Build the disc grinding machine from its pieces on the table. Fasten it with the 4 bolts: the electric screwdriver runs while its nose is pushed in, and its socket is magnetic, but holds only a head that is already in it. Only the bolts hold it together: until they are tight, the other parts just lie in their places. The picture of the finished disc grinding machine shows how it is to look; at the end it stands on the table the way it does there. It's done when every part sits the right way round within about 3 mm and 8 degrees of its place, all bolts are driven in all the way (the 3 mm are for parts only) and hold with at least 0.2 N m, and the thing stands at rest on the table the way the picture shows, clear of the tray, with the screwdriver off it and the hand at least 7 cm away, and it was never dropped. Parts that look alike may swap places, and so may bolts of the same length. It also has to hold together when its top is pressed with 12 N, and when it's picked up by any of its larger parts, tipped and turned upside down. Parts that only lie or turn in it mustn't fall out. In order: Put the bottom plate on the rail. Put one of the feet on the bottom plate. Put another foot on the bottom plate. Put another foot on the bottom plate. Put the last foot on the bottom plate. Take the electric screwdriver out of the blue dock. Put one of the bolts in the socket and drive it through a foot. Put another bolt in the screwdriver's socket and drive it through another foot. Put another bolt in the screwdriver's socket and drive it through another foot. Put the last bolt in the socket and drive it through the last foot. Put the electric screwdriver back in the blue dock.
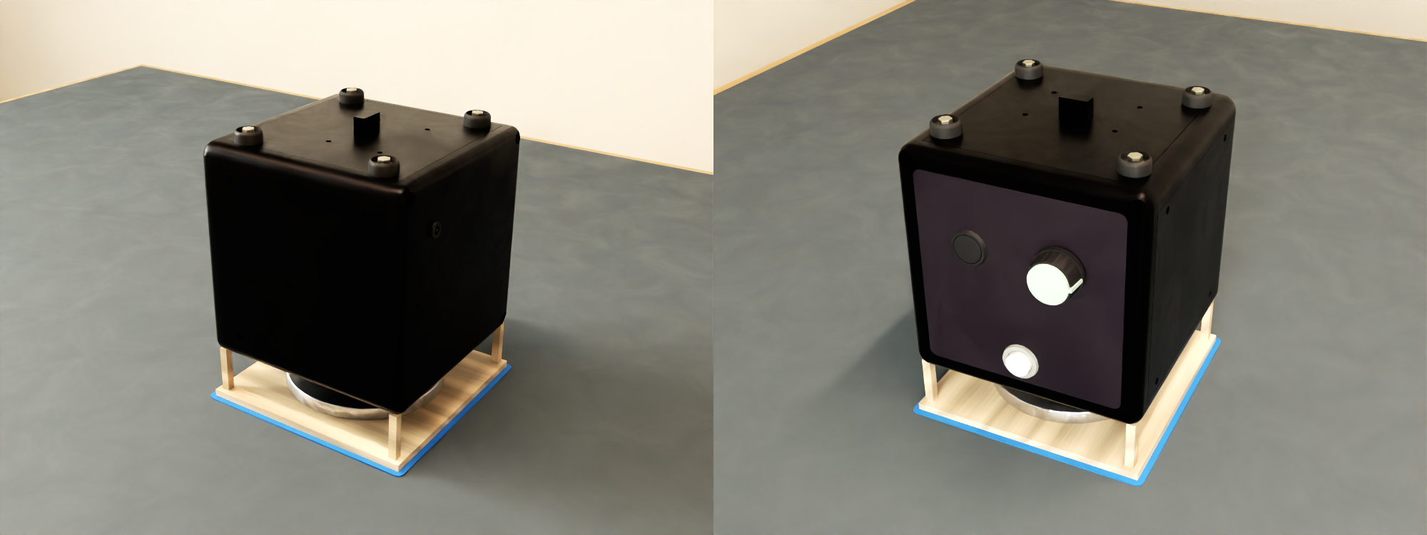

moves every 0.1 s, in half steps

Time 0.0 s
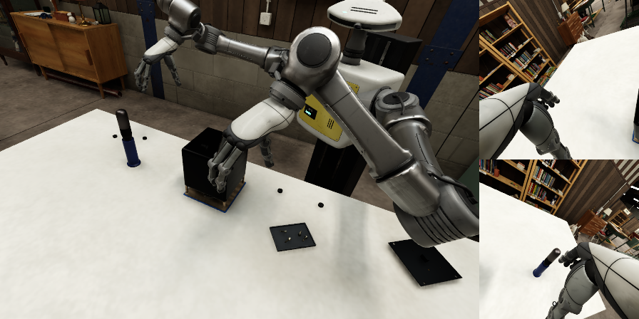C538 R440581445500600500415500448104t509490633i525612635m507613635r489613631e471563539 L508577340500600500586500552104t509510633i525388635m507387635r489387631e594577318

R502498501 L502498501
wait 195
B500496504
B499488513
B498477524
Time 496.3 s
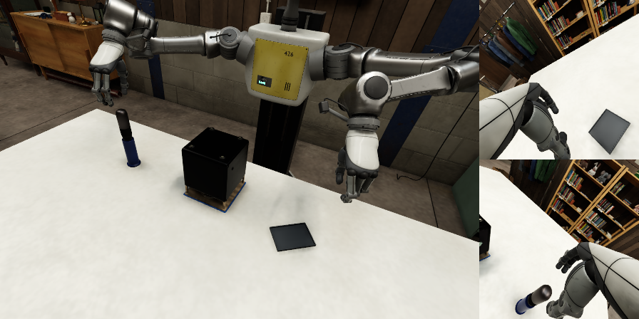C538 R412582423499600499474499403065t512510634i525592635m507591636r489543571e399571525 L568600351500600500510500600024t515478622i517421623m507453580r489457571e655539409

done
